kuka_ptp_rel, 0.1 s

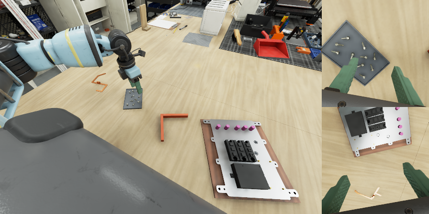R joints 144 47 -86 96 -70 109 -61, 490 -261 341, 0 0 -100, 91 42 0, 91. L joints 114 62 -87 100 -88 82 12, 519 341 96, 3 -13 -99, -43 -90 10, 58. Torso joints 362. Base. Head 28 52. Camera 196 35 496, 54 29 -79, 47 -88 0

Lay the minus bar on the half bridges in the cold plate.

L: PTP_REL {A1 -0.55, A2 1.99, A3 0.67, A4 -1.73, A5 0.85, A6 -0.05, A7 -7.51}
L: GRIP(54.8)
